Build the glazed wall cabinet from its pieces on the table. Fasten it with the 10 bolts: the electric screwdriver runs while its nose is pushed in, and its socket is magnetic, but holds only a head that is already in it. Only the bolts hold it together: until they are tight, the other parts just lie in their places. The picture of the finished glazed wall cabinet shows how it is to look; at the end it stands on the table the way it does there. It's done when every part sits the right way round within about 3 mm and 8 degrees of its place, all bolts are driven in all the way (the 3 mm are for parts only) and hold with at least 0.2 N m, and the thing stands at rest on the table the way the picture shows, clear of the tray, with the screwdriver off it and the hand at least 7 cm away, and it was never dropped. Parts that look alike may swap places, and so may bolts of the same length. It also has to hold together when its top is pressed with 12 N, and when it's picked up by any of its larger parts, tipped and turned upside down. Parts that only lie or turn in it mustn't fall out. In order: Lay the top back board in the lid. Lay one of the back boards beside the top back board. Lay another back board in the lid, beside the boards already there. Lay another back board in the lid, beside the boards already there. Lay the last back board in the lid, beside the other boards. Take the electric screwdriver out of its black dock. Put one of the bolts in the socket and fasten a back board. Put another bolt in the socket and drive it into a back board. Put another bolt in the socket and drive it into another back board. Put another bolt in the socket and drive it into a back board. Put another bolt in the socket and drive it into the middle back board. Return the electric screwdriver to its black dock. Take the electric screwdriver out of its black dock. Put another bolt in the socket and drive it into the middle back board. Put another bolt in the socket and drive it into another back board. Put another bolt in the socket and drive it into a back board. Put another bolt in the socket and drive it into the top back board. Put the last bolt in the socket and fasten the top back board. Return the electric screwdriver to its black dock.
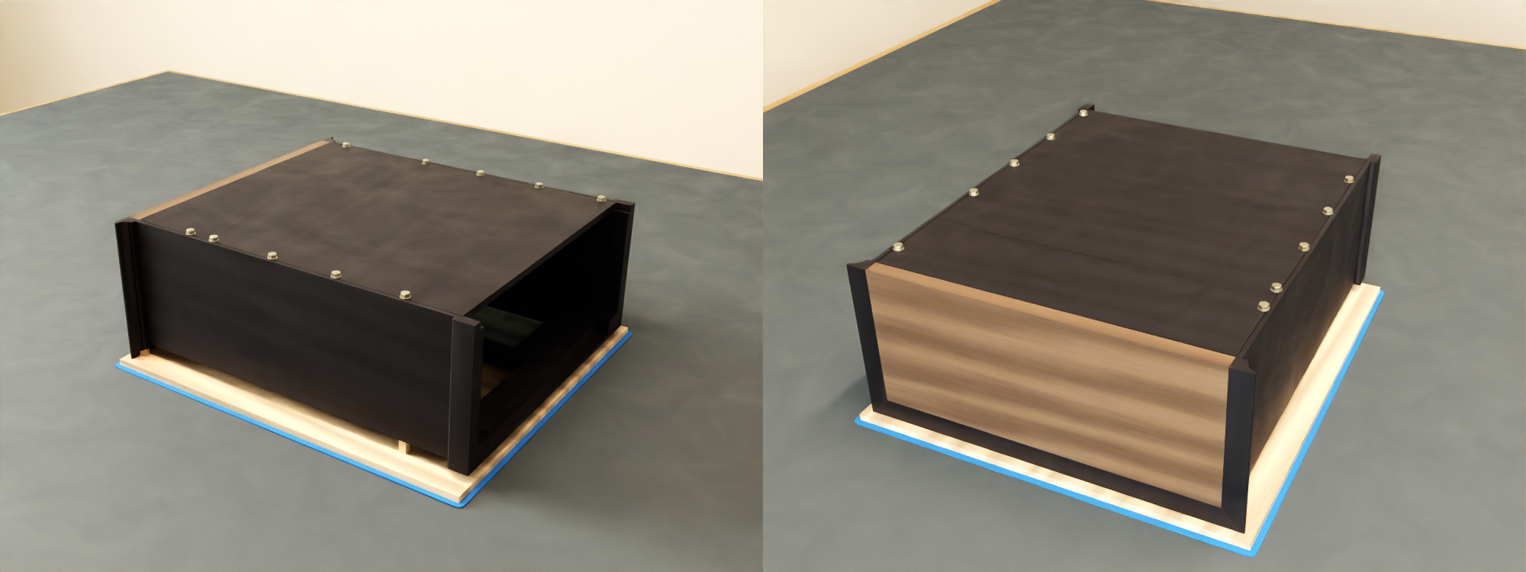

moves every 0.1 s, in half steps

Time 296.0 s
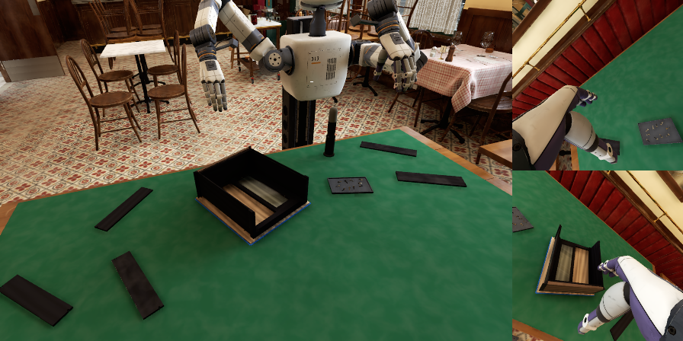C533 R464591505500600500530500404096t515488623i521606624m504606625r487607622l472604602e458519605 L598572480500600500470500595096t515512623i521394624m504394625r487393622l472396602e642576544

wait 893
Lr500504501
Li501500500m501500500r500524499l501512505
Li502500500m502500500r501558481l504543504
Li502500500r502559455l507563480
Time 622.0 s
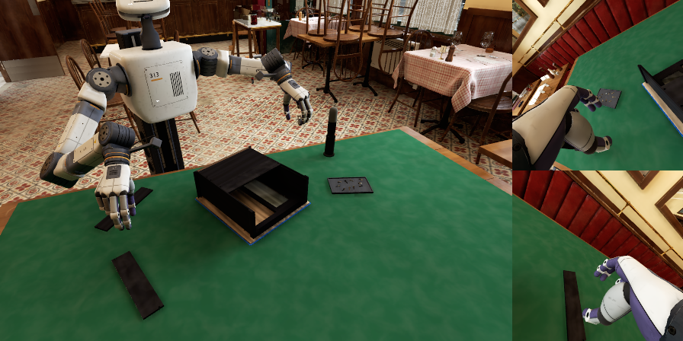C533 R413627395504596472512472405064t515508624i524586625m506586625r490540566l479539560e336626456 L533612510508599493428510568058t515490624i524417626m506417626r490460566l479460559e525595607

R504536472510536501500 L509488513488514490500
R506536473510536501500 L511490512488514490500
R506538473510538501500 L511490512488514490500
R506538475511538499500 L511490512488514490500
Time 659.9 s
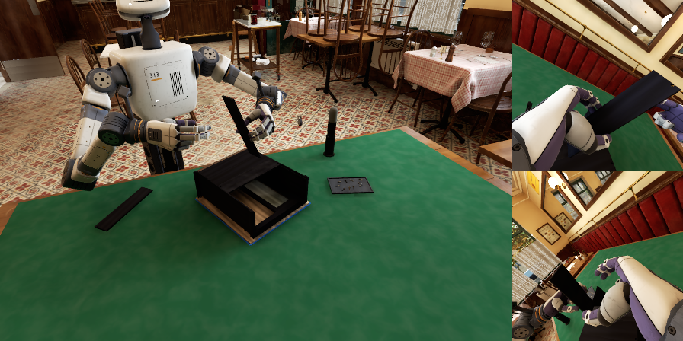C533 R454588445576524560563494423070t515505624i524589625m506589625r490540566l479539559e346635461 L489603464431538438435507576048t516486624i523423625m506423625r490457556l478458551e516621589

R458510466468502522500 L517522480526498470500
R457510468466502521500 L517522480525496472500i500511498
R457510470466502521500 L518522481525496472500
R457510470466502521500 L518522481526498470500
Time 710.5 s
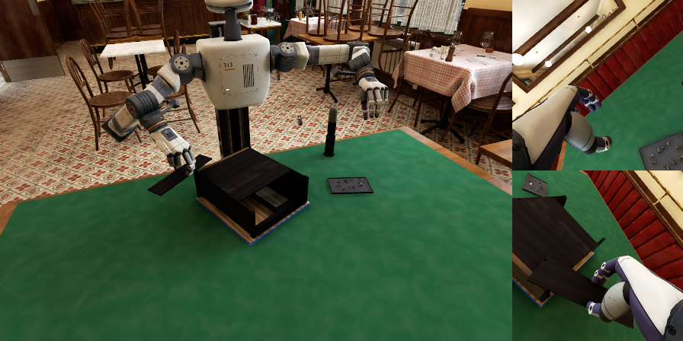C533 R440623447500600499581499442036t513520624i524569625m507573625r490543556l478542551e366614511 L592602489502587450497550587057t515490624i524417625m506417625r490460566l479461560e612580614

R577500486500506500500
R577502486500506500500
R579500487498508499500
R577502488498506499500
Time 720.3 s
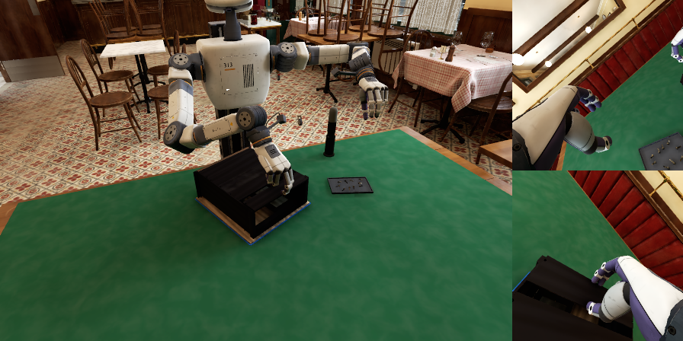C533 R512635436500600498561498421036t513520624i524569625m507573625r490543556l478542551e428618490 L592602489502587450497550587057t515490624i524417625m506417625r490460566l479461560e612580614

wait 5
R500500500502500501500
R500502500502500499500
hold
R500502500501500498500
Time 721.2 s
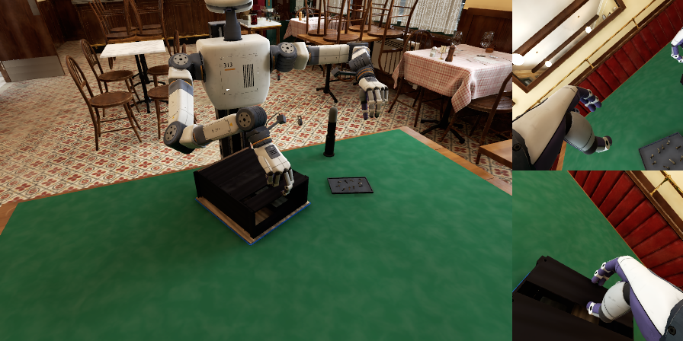C533 R512635435500600499561499421036t512520624i524569625m507573625r490543556l478542551e428618491 L592602489502587450497550587057t515490624i524417625m506417625r490460566l479461560e612580614

Rt504520495i499494498m499491497r500499501l501499501
R502502501t503503499i500506500m499503499r500499504l500499503
Rt503490500i500515500m499511500r500496507l501497506
Rt503487501i500516501m499512500r500498507l501498507
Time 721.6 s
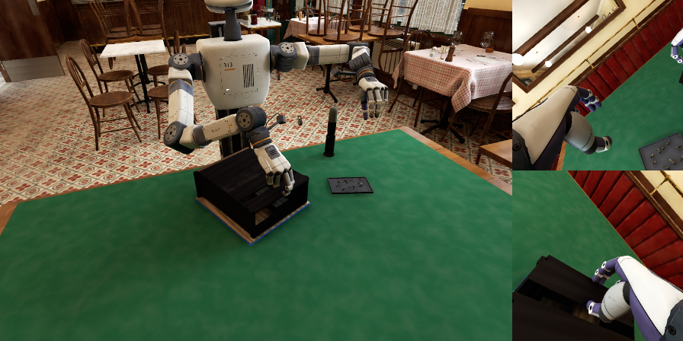C533 R512635436501600499561499421041t514521624i524575625m506577625r490541560l479540554e428619491 L592602489502587450497550587057t515490624i524417625m506417625r490460566l479461560e612580614

Ri500511500r500499505l500499505
Ri500503500m500503500r500500502l500500502
Rr500500502l500500501
Rt500500499r500500501
hold
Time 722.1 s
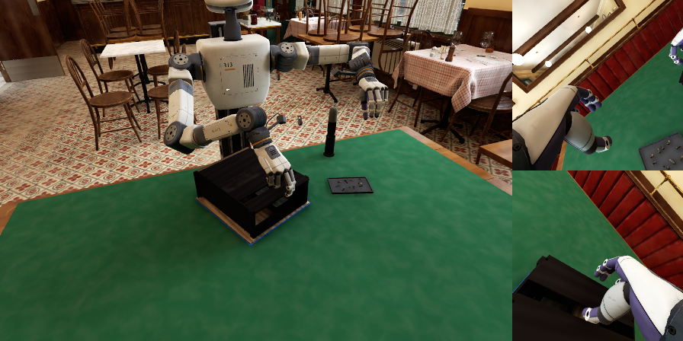C533 R512635436501600499561499421062t516509625i524585625m506585625r490540566l479539560e428619491 L592602489502587450497550587057t515490624i524417625m506417625r490460566l479461560e612580614

hold
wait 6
R498500499504498501500
R497500497512494508500
R496500493519492514500
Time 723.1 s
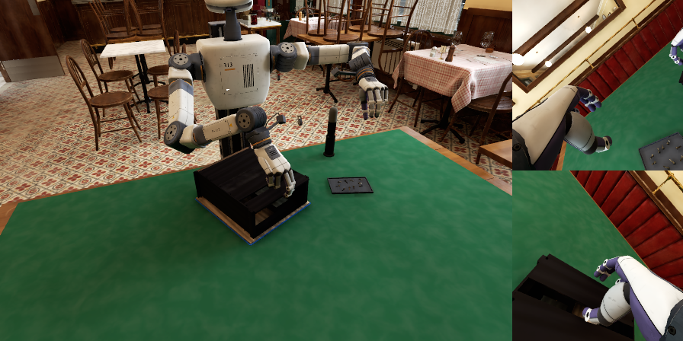C533 R511635435499600502562502422062t516509624i524585625m506585625r490540566l479539560e429617490 L592602489502587450497550587057t515490624i524417625m506417625r490460566l479461560e612580614

R497502491523490520500
R495502494522490517500
R495500503514494510500
R494498506505498504500
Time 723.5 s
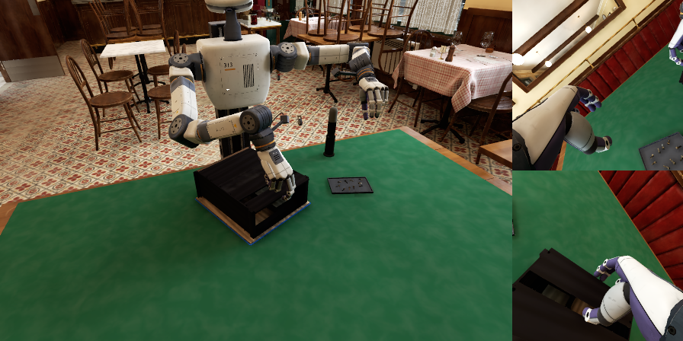C533 R510635435488598515565520427062t516509624i524585625m506585625r490540566l479539560e435611488 L592602489502587450497550587057t515490624i524417625m506417625r490460566l479461560e612580614

R493498510501498502500
R491500510
R493502510
R493502508
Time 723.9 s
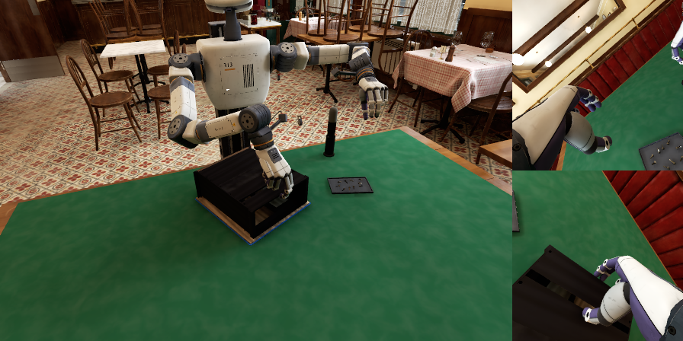C533 R509635437486598516566521428062t516509624i524585625m506585625r490540566l479539560e434612488 L592602489502587450497550587057t515490624i524417625m506417625r490460566l479461560e612580614

R495500509
R493500510
R493500510
R493500510
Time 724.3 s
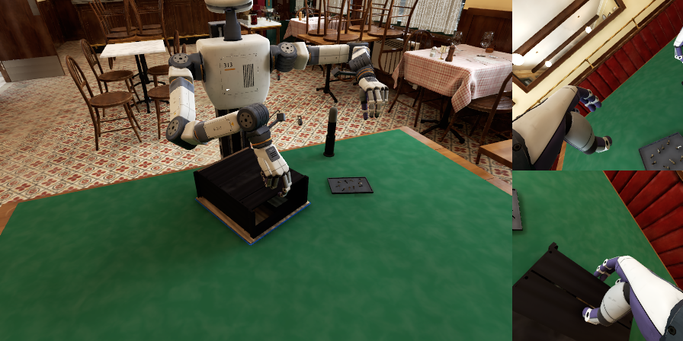C533 R507635439486598516566521428062t516509624i524585625m506585625r490540566l479539560e432613488 L592602489502587450497550587057t515490624i524417625m506417625r490460566l479461560e612580614

R493500510
R492500512
R493500510
R500500500500500500500i500498500
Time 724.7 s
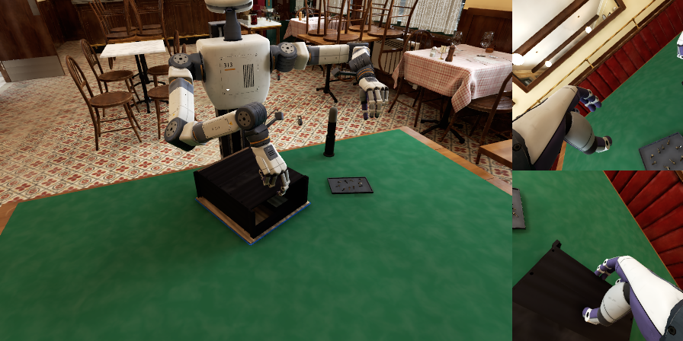C533 R506635441487598515566520428065t516509624i524588625m506588626r490540566l479539560e430614489 L592602489502587450497550587057t515490624i524417625m506417625r490460566l479461560e612580614

Ri500496500
Rm500496499
R500500500i500497500
Ri500496500
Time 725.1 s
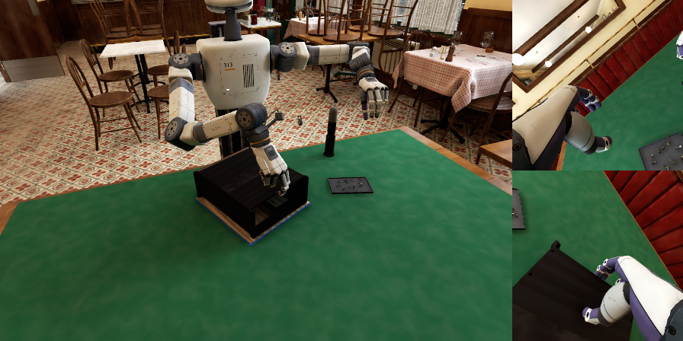C533 R507635440487598515566520428063t516509624i524586625m506586625r490540566l479539560e431614488 L592602489502587450497550587057t515490624i524417625m506417625r490460566l479461560e612580614

Rm500497500
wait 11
Ri500496501m500497501
hold
hold
hold
Rm500497499
Ri499497499
hold
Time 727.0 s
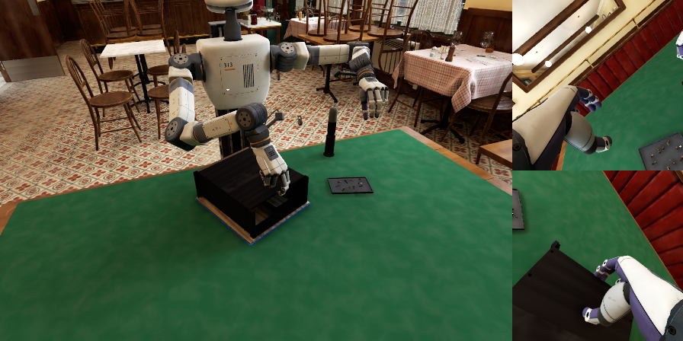C533 R507635440487598515566520428061t516509624i524585626m506584626r490540566l479539560e431614488 L592602489502587450497550587057t515490624i524417625m506417625r490460566l479461560e612580614

Rm500498499
hold
hold
hold
Ri500497500
hold
hold
hold
hold
hold
hold
Rm501498500
hold
hold
hold
Rm500498500
Rm499498500
Ri500498500
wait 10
Ri500497500
Ri500497501
hold
hold
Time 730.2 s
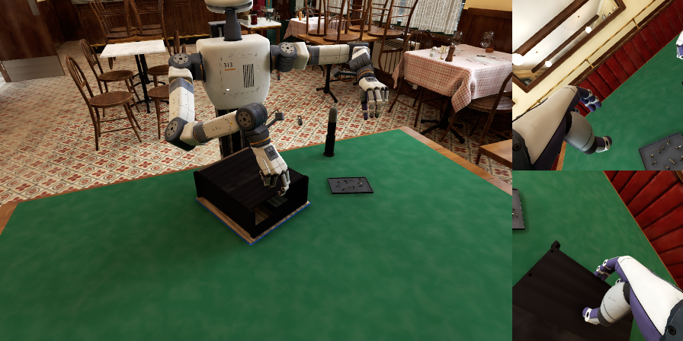C533 R507635440487598515566520428062t516509624i524585626m506585625r490540566l479539560e431614488 L592602489502587450497550587057t515490624i524417625m506417625r490460566l479461560e612580614

hold
Rm500498500
hold
Ri500497499
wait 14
Ri500497501
hold
hold
hold
hold
Ri500496499
hold
hold
hold
hold
Ri499497500
hold
hold
Rm500498499
hold
hold
hold
hold
hold
Rm500498500
hold
Ri500497500
hold
Ri501497501m500498501
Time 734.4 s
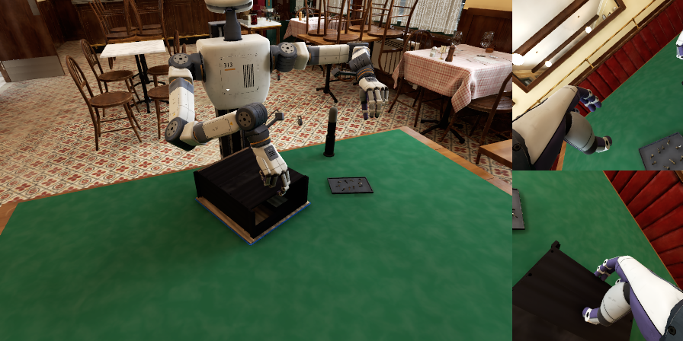C533 R507635440487598515566520428062t516509624i523585625m506585625r490540566l479539560e431614488 L592602489502587450497550587057t515490624i524417625m506417625r490460566l479461560e612580614

hold
hold
hold
hold
Ri499497499m500497499
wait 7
Rm500498499
hold
Rm500498500
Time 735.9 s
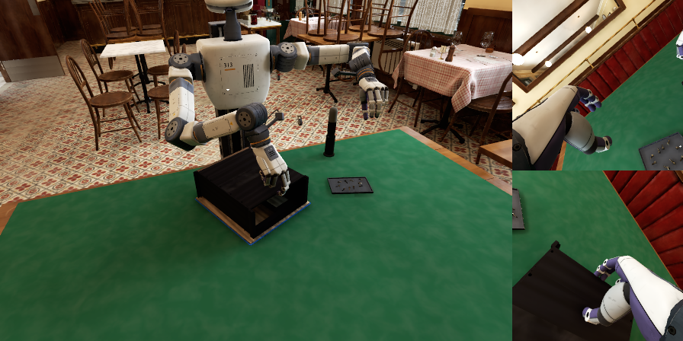C533 R507635440487598515566520428062t516509624i524585625m506585625r490540566l479539560e431614488 L592602489502587450497550587057t515490624i524417625m506417625r490460566l479461560e612580614

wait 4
Ri500497500
Ri500497501
hold
hold
hold
Rm499498500
hold
hold
Ri500497499m500498500
hold
hold
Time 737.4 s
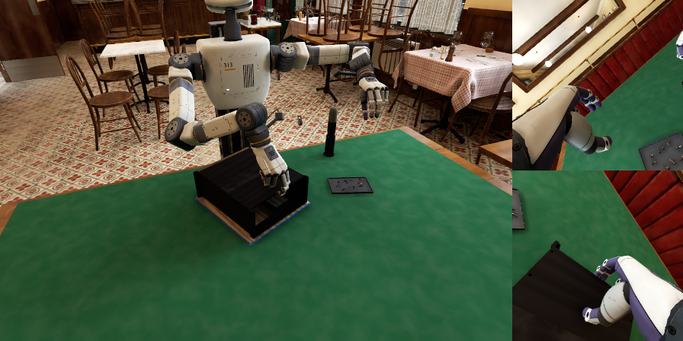C533 R507635440487598515566520428062t516509624i524585625m506585625r490540566l479539560e431614488 L592602489502587450497550587057t515490624i524417625m506417625r490460566l479461560e612580614

hold
hold
Rm501498500
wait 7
Ri499497501m499498500
hold
hold
Rm500498499
hold
Ri500496499
hold
hold
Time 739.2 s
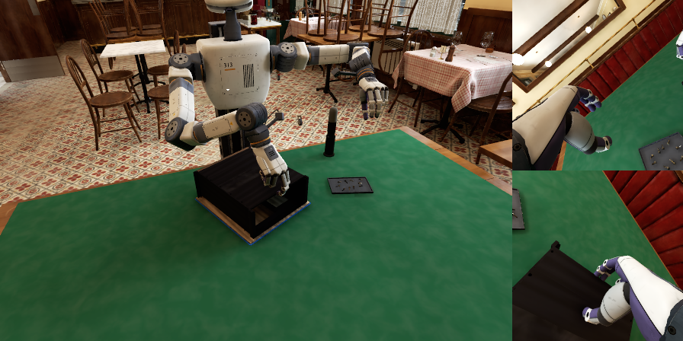C533 R507635440487598515566520428062t516509624i523585625m506585625r490540566l479539560e431614488 L592602489502587450497550587057t515490624i524417625m506417625r490460566l479461560e612580614

Ri500497500
Rm500498500
hold
hold
hold
hold
Rm501498500
Rm501498501
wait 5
Rm499498499
hold
hold
hold
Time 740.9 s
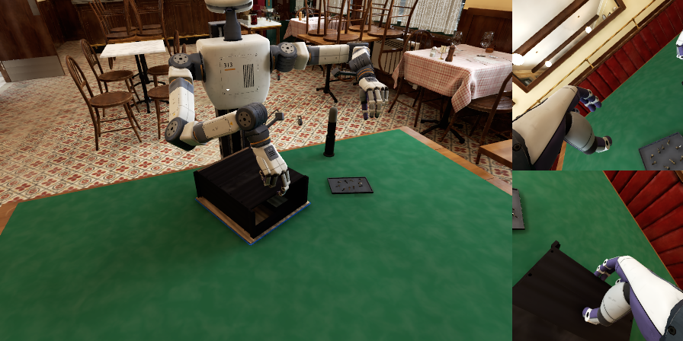C533 R507635440487598515566520428062t516509624i524585625m506585625r490540566l479539560e431614488 L592602489502587450497550587057t515490624i524417625m506417625r490460566l479461560e612580614

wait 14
Ri500496501
hold
hold
hold
hold
Rm500498500
Ri500497499
hold
hold
hold
Rm501498500
hold
hold
hold
hold
Rm499497500
hold
hold
hold
Rm500498500
hold
hold
hold
hold
hold
hold
hold
hold
Ri499497501
hold
hold
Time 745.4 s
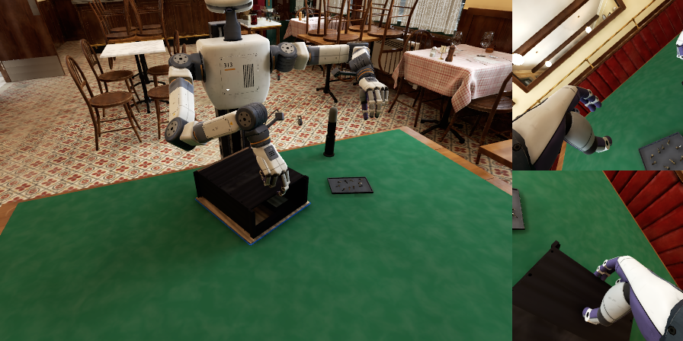C533 R507635440487598515566520428062t516509624i523585626m506585626r490540566l479539560e431614488 L592602489502587450497550587057t515490624i524417625m506417625r490460566l479461560e612580614

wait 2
Ri500496499
hold
Rm500498499
hold
Ri500497500
hold
R502494499502500501500m500498500
R509480492
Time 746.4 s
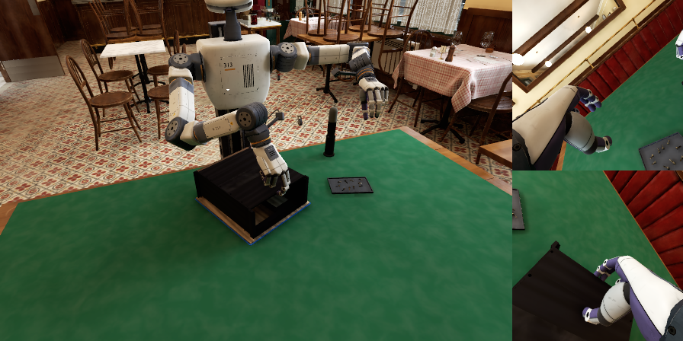C533 R507635440486598516566521428061t516509624i524584625m506584625r490540566l479539560e431614488 L592602489502587450497550587057t515490624i524417625m506417625r490460566l479461560e612580614

R510462488
R509444492i501500500m500501500
R504442495i500502500
R501452498i500503500e496460484
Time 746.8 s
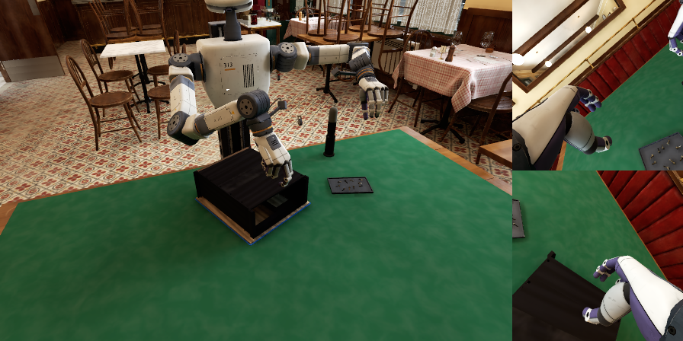C533 R508625438486598516566521428060t516509624i524583625m506584625r490540566l479539560e434608486 L592602489502587450497550587057t515490624i524417625m506417625r490460566l479461560e612580614

R500470500
R498484499
hold
hold
hold
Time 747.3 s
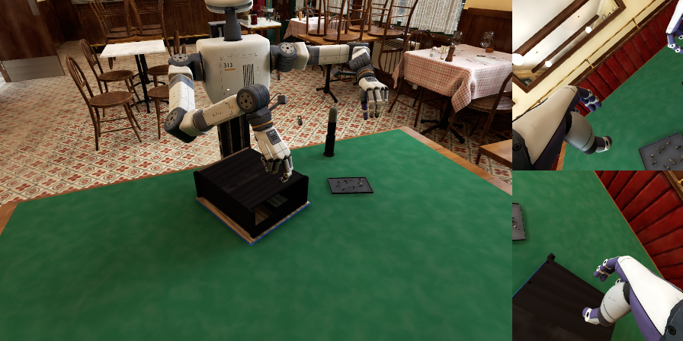C533 R508622438486598516566521428061t516509624i524585625m506584625r490540566l479539560e433604485 L592602489502587450497550587057t515490624i524417625m506417625r490460566l479461560e612580614

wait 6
B500503500
B500513500
B500528500
R508500502 B500542500
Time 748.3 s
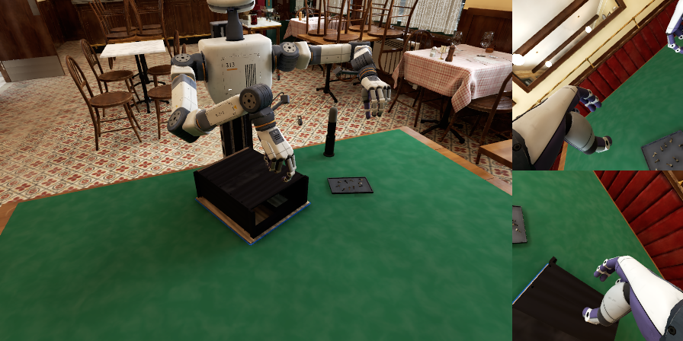C533 R512622440487598516566521428061t516509624i524585625m506584625r490540566l479539560e439604486 L596602491503587450498550587057t515490624i524417625m506417625r490460566l479461560e618580616

B499552500
B499558500
B500560499
B500559499
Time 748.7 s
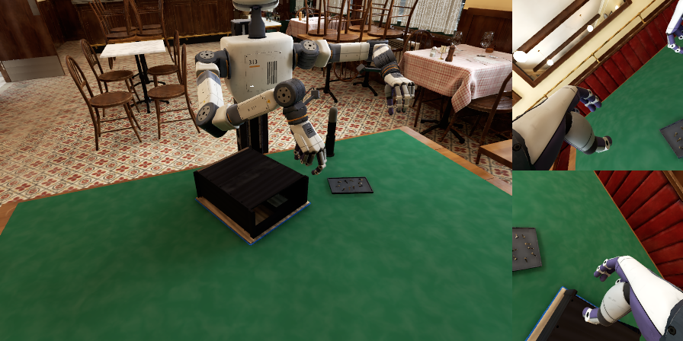C533 R537622447486598516566521428061t516509624i524585625m506584625r490540566l479539560e462604494 L620602498502587450497550587057t515490624i524417625m506417625r490460566l479461560e641580623

B500552500
B500542500
B500530500
B500516500
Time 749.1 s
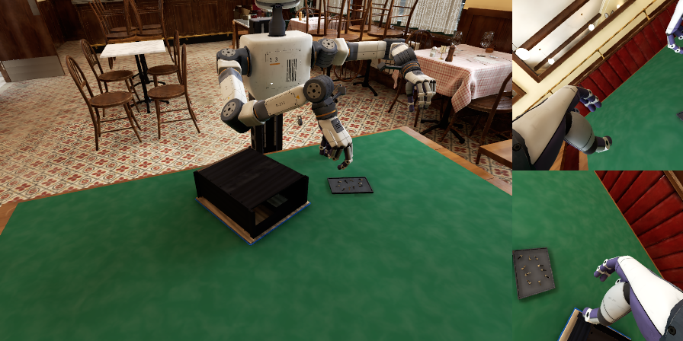C533 R556622453486598516566521428061t516509624i524585625m506584625r490540566l479539560e480604499 L640603504502587450497550587057t515490624i524417625m506417625r490460566l479461560e659580628

hold
hold
hold
hold
